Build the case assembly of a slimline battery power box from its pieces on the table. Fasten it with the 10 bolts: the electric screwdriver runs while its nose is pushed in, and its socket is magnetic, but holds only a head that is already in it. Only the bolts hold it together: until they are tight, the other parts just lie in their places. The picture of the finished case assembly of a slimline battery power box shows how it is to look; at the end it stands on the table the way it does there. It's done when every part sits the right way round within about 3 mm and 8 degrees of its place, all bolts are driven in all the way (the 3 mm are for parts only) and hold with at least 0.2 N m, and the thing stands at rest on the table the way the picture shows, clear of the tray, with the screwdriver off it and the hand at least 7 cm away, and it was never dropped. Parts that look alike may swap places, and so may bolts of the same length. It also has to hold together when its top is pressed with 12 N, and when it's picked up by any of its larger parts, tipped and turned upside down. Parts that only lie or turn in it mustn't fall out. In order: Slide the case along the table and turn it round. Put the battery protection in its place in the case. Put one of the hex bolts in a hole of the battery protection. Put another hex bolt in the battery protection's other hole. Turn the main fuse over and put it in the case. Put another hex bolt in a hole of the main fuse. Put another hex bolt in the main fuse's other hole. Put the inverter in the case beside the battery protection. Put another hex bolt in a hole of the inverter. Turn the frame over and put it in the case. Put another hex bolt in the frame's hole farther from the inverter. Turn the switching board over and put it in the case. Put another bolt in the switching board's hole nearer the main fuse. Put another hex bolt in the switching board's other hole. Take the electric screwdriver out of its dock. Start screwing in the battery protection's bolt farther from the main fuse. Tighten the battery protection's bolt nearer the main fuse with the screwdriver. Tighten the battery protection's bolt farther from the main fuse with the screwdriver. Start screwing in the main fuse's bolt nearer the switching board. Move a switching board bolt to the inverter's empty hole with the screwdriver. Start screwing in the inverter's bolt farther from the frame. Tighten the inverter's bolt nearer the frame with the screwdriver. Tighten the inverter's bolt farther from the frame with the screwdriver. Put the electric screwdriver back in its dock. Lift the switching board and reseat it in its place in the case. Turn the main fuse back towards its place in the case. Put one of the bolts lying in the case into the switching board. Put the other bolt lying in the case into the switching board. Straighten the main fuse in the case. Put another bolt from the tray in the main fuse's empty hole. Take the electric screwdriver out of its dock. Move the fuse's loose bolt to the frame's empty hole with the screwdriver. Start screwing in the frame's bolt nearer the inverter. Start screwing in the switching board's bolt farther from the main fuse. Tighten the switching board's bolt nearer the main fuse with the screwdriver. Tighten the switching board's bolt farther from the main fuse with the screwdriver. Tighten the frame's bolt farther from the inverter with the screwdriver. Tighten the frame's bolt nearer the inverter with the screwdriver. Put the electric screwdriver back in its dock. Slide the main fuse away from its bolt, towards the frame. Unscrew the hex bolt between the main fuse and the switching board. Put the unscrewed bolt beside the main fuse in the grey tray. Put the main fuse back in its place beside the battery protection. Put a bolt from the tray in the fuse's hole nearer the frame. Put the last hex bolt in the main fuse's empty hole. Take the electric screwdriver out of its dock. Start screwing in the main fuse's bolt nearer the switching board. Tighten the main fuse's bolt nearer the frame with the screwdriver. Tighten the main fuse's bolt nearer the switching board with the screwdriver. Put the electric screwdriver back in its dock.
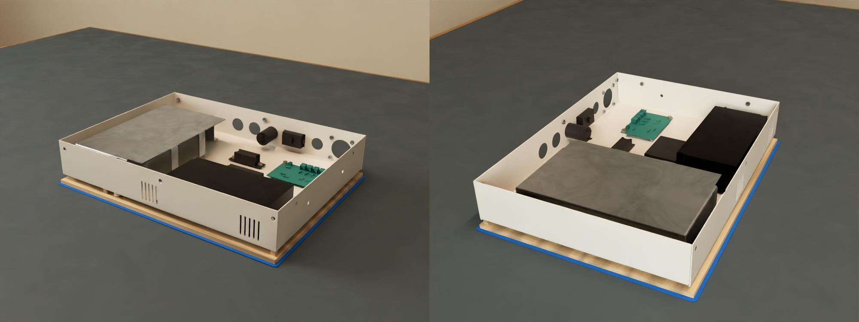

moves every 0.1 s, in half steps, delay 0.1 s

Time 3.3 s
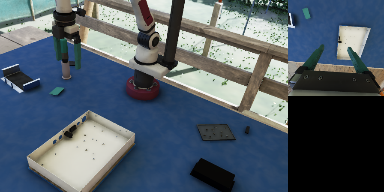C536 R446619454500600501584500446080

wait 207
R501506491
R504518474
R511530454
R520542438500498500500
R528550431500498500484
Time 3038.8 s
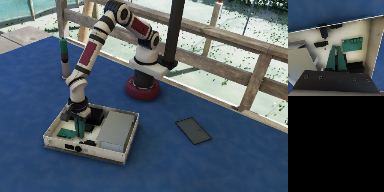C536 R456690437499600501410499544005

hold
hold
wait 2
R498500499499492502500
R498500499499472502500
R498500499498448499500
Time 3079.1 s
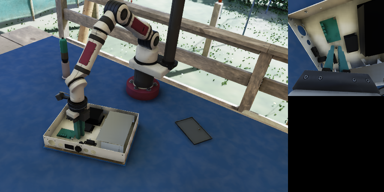C536 R456690437500600501562499579012

R500498500502602501500
R500500500500602500500
R500500500500602500500
R500500500501600498500
R500500500501600498500
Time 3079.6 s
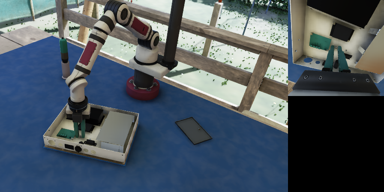C536 R457690437500600501600500495012

R500500500500600500500
R500500500500602500500
R500500500500602500500
R500500500500600500500
R500500500501600498500
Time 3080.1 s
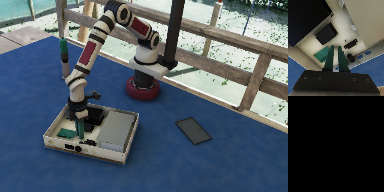C536 R457690437501600500554500416012

R500500500501602498500
R500500500502602501500
R500500500502602501500
R500500500500602500500
R500500500500602500500
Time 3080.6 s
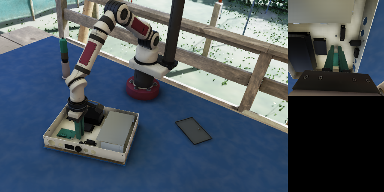C536 R457690437501600500463500407012

R500500500500600500500
R500500500500600500500
R500500500500602500500
R500500500500602500500
R500500500502600501500
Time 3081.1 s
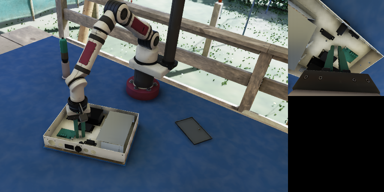C536 R456690437500600500403500476012

R500498500502584501500
R500500500500564500500
R500500500500540500500
hold
hold
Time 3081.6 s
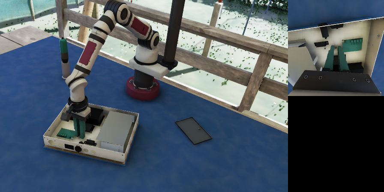C536 R456690437499600500410499543012

hold
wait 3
R500500500500500500497
hold
hold
R500500500500500500497
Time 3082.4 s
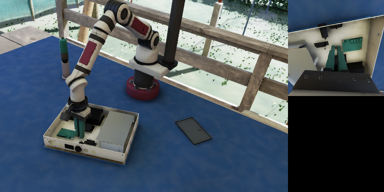C536 R456690437499600500410499544007

hold
hold
hold
hold
R500500500500500500505
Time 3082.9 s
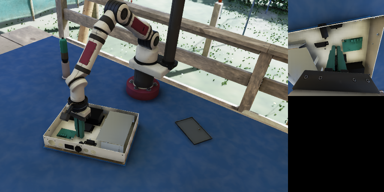C536 R456689437499600500410499544005

hold
hold
hold
hold
hold
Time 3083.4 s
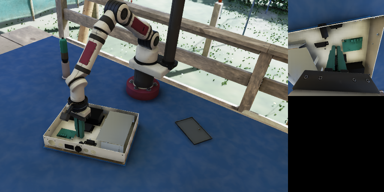C536 R456689437499600500410499544005

hold
hold
hold
hold
hold
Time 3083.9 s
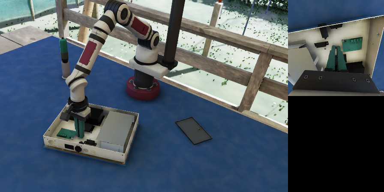C536 R456689437499600500410499544005

hold
R500500500500490500500
R498500499500470500500
R498500499500446500500
R498500499499422502500
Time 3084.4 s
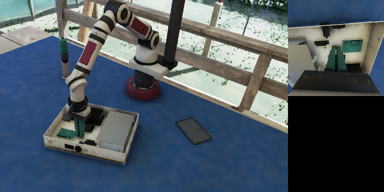C536 R456689437500600501405500530005

R498500499497406500500
R498500499498398499500
R498500499500398500500
R500500500499398502500
R500500500497398500500
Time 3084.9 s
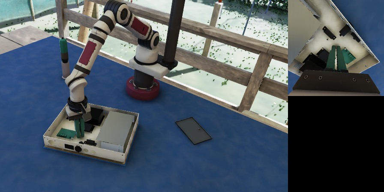C536 R456689437500600500417500445005

R500502500498398499500
R500502500500400500500
R500502500500400500500
R500502500500398500500
R500502500500398500500
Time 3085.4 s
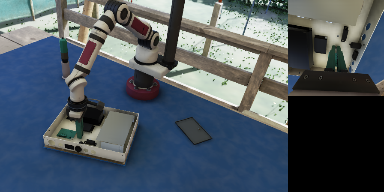C536 R457689437501600500497500400005

R500502500500400500500
R499502502500398500500
R499502502499398502500
R499502502499398502500
R500502500500400500500
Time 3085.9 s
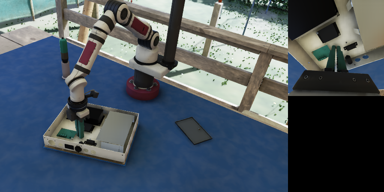C536 R457689437501600500579499439005

R500502500500398500500
R500502500500398500500
R500502500499400502500
R500502500499400502500
R500502500500398500500
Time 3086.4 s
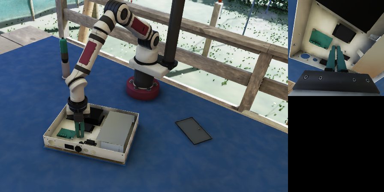C536 R457689437500600501596499529005

R500502500500398500500
R500502500498400499500
R498502499498400499500
R498502499499398502500
R498502499499408502500
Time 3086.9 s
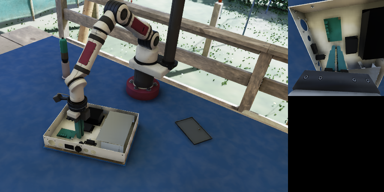C536 R456689437500600502532498595005

R498502499499428502500
R498502499499452502500
hold
R498502499500496500500
hold
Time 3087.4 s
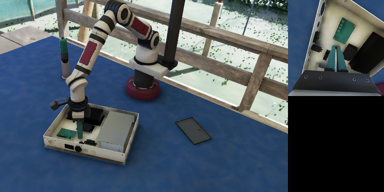C536 R456689437499600501485498599005

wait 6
R498500499
hold
hold
R498498499
hold
R498496499
